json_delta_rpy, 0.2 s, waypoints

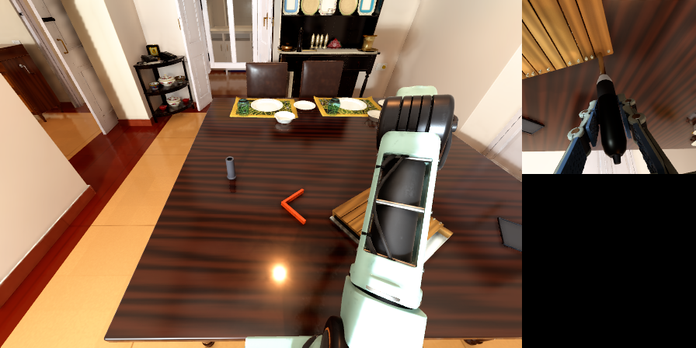R 653 -422 208, 26 -42 -87, 85 53 0, 29. Base. Camera 2 136 688, 76 -1 -65, -1 -100 0

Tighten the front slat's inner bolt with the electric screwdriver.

{"arm": {"position": {"x": 0.1, "y": -0.1, "z": -13.2}, "rotation": {"roll": 0.4, "pitch": 0.2, "yaw": 0.1}, "grip": 0.00}, "base": {"forward": 0.0, "left": 0.3, "turn_left": 0.0}}
